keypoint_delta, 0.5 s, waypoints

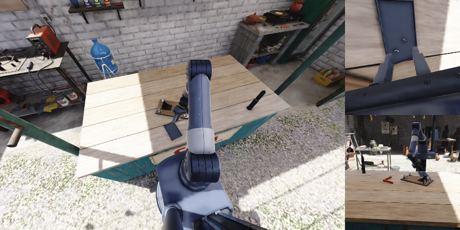R 23 771 479, -38 82 -44, -64 -57 -52, 36. Base. Camera 1604, 0 82 57, 100 0 0

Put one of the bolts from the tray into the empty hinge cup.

R530519508466468455449463516 B500500500
